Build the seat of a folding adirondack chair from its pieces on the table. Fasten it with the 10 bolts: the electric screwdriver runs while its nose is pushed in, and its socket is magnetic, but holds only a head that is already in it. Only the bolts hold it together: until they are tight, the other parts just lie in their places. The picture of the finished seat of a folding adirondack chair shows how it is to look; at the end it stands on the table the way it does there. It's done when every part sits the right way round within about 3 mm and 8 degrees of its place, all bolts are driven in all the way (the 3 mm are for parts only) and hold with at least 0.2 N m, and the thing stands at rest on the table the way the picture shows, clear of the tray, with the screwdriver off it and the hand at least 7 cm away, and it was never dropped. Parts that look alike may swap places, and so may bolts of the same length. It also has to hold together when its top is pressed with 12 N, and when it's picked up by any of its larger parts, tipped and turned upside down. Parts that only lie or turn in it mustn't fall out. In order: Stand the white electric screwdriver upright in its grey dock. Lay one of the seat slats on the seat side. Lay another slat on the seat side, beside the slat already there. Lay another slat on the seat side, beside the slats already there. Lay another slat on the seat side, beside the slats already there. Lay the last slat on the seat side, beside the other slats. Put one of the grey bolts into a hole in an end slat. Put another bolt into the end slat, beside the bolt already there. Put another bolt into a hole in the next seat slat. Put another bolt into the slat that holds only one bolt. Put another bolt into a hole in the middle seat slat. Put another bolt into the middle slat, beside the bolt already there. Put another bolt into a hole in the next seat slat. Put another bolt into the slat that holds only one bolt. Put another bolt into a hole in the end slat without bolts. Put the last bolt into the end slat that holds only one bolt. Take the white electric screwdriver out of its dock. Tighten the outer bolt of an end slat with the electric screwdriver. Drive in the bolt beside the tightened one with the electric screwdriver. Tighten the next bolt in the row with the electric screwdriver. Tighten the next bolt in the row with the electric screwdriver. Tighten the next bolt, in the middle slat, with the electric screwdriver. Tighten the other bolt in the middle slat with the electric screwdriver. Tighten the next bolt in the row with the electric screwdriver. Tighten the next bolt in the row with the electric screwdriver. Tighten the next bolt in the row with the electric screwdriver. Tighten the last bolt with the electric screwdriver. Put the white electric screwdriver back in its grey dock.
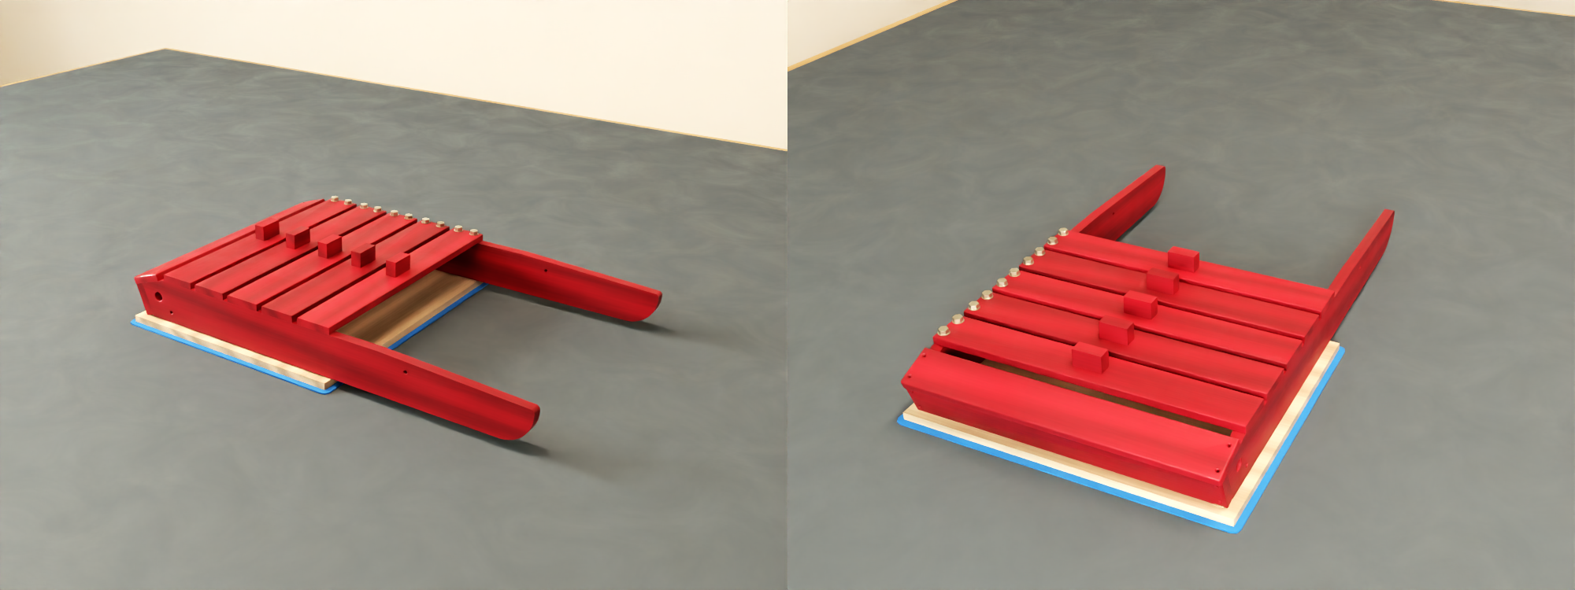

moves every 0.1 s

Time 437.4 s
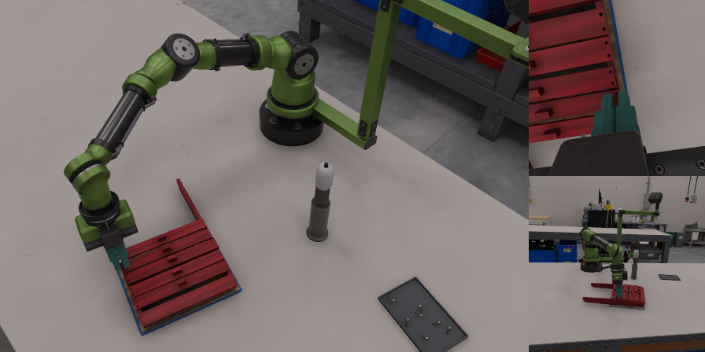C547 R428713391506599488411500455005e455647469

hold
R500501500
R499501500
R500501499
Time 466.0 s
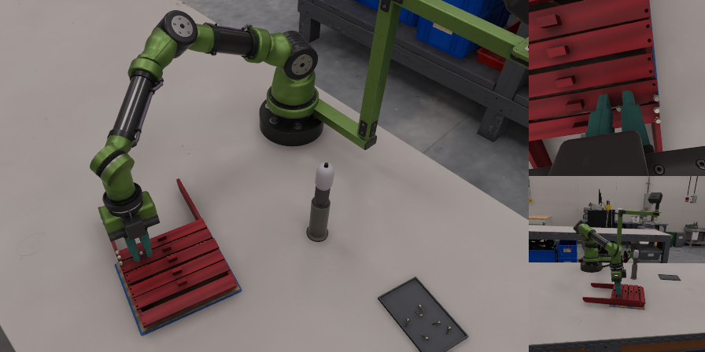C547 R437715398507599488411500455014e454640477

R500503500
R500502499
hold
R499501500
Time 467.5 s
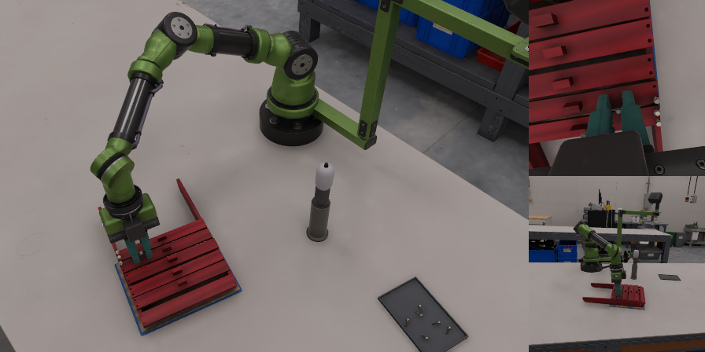C547 R437716398507599488411500455009e454640477

hold
hold
hold
R500497500e498501502
R500494501
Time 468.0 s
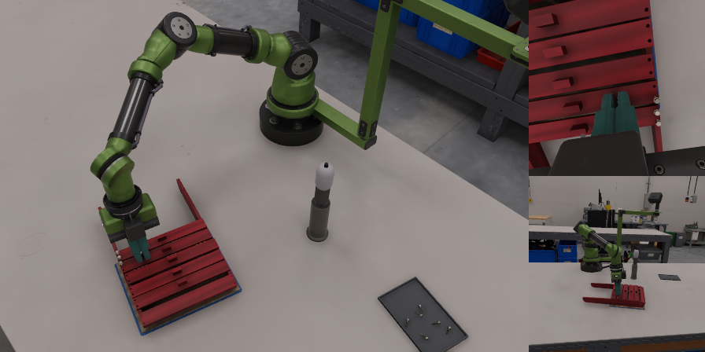C547 R437715398507599488411500455005e453640477

R500491500
R501489499
R500490499
R499491499
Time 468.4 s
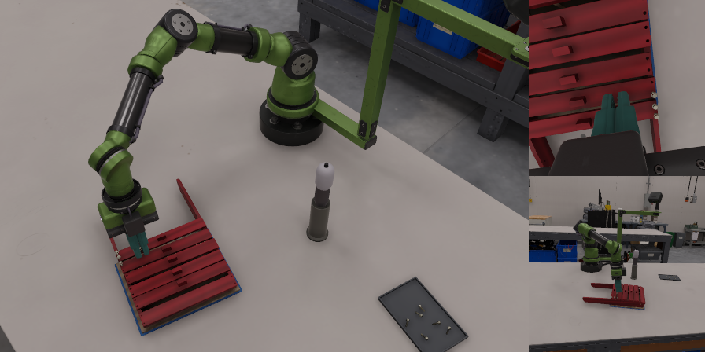C547 R437711398507599488411501455005e454639478

R496493494
R492496488
R489498484
R487499483
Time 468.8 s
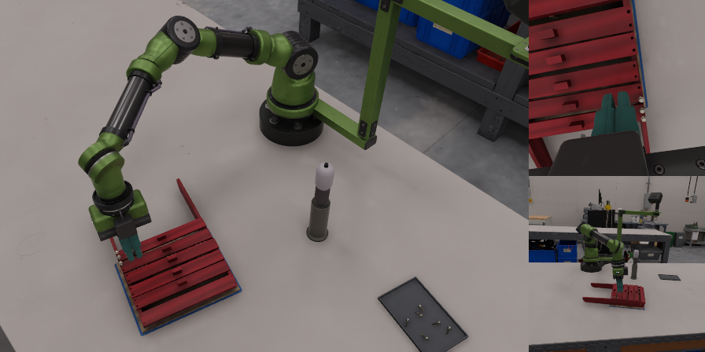C547 R434709393507599488411501455005e456641473

R490502487
R495506493
R498506497
hold
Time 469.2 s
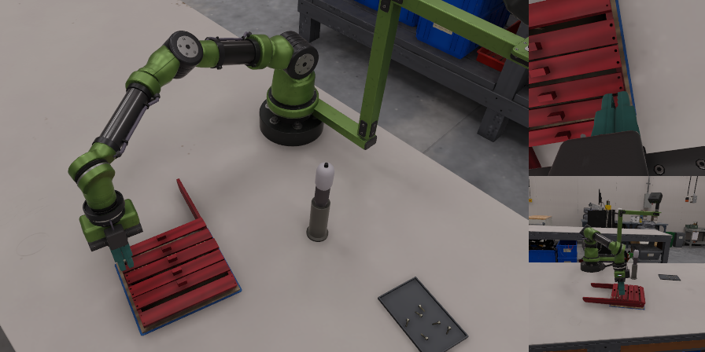C547 R431711389507599488411501455005e457645468

hold
hold
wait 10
R499500499
R497501498
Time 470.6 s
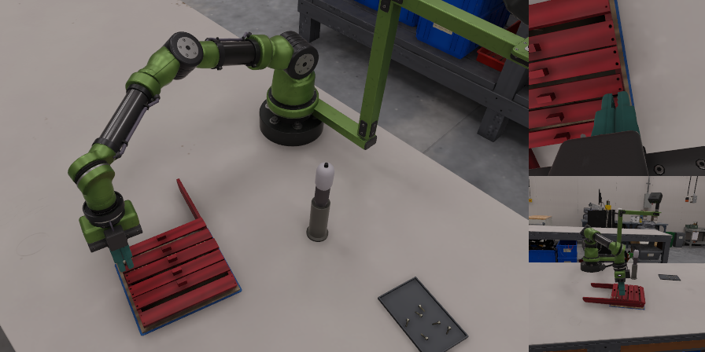C547 R431711389507599488411500455005e457645468

R496502497
R497502497
R499502498
R499502499
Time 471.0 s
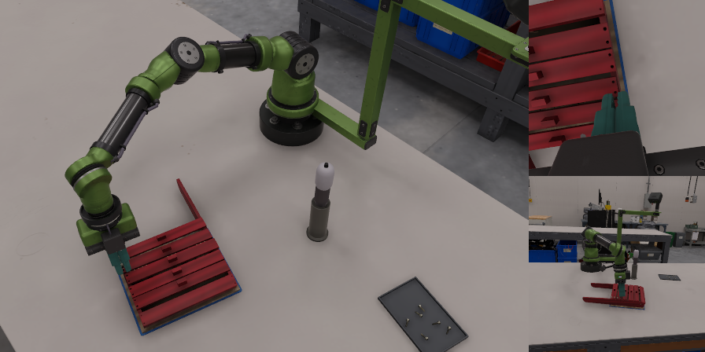C547 R430712388507599488411500455005e457647466

R500502499
R501502499
hold
R500501500
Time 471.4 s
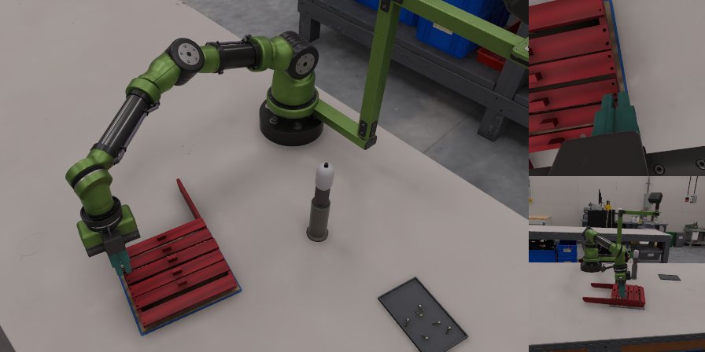C547 R430712388507599488411500455005e457648466

hold
R500501500
hold
R501501501
R500501500
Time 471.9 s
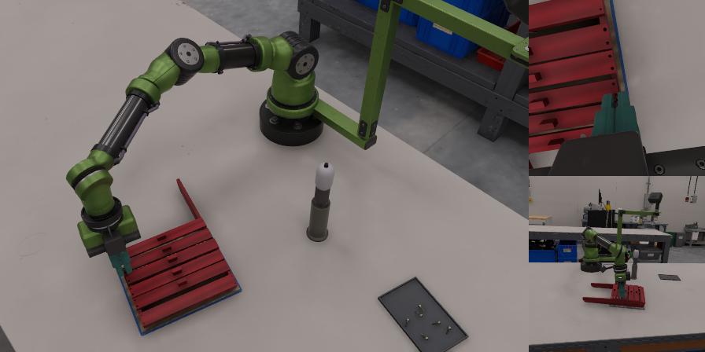C547 R430713388507599488411500455005e457648466

hold
R500501499
hold
R500501500
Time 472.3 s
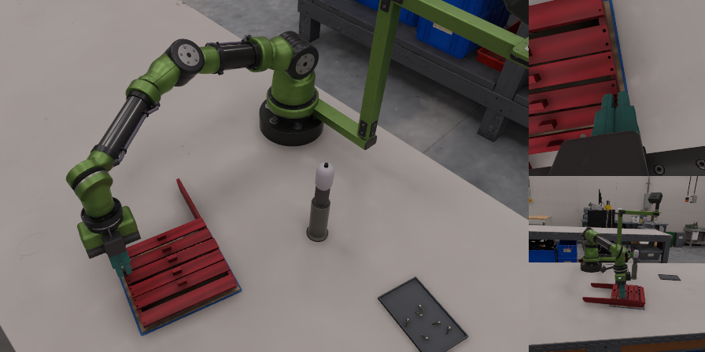C547 R430713388507599488411500455005e457648465

R500501501
R500502501
hold
R500501500
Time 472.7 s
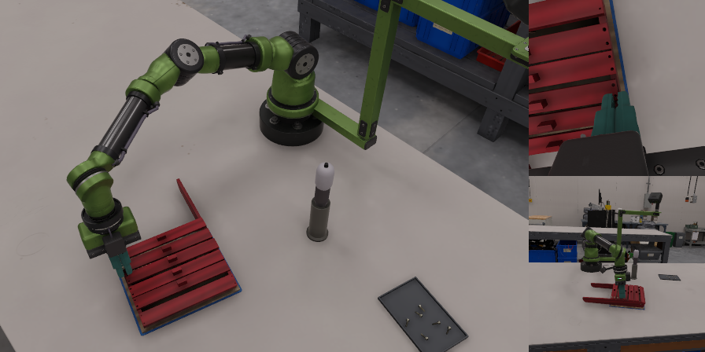C547 R430714388507599488411500455005e457648466

R500502499
hold
R500502500
hold
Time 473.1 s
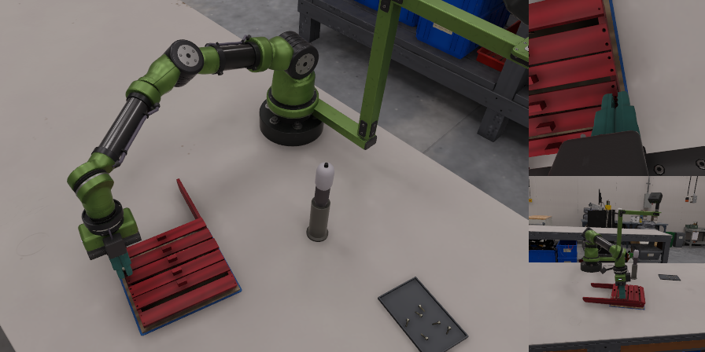C547 R430714388507599488411500455005e457648465

R499501500
hold
hold
hold
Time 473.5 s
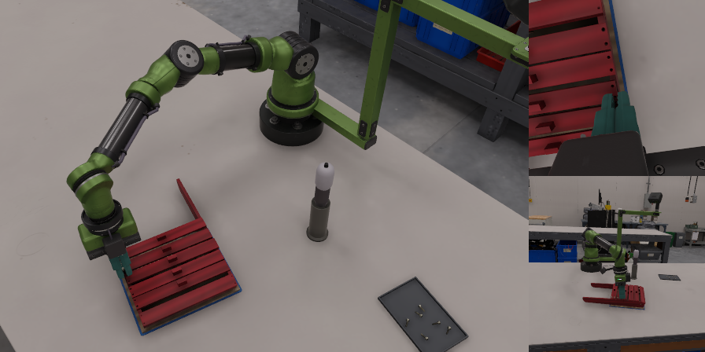C547 R430715388507599488411501455005e457649465

R500501500
hold
R500501500
R500501501
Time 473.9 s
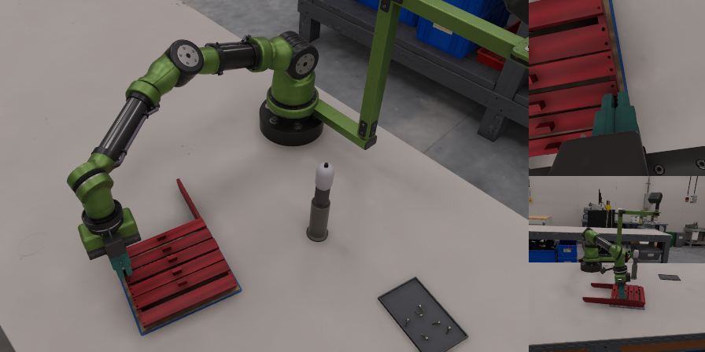C547 R430715388507599488411500455005e457648466

hold
hold
hold
hold
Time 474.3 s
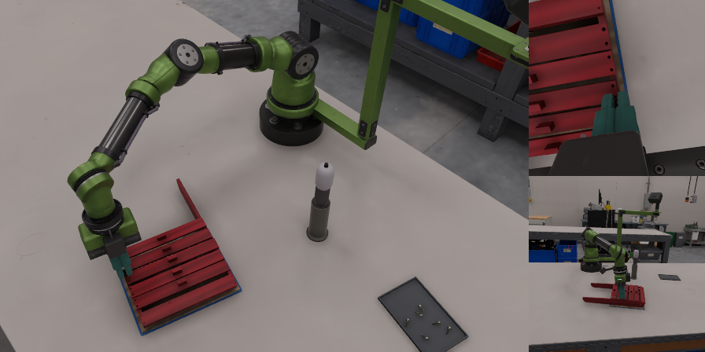C547 R430715388507599487411500455005e457648466

R499501501
hold
R499501500
hold
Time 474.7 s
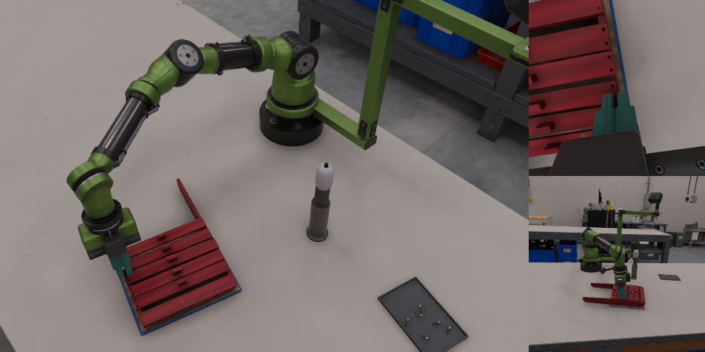C547 R430715388507599488411501455005e457648466

hold
hold
R500501500
hold
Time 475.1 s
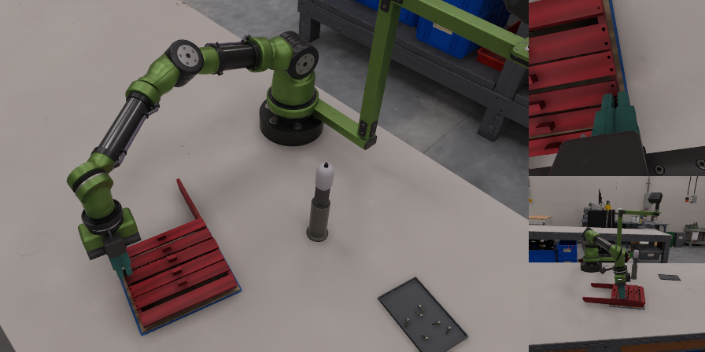C547 R430715388507599488411500455005e457649466

hold
hold
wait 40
R500501500500500500514
R500501500500500500506
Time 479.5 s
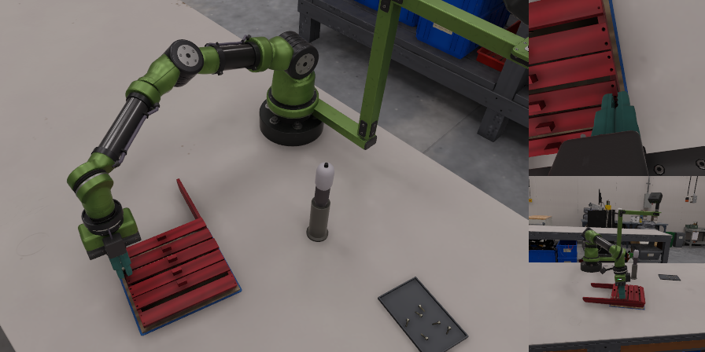C547 R430715388507599488411500455005e457648466

hold
hold
hold
hold
